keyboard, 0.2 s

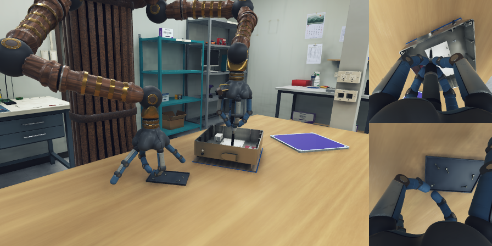R -115 413 847, 0 100 0, 63 0 -77, 11, tips 0 -15 162, 146 0 158, 0 15 163, -146 0 157. L 210 259 1016, 1 100 0, -100 1 -1, 22, tips 0 20 177, 19 -1 177, 1 -22 177, -24 0 179. Base. Camera 1198, 0 25 97, 100 -1 0

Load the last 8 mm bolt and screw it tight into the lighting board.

R> d3 f11 w1 L> x15
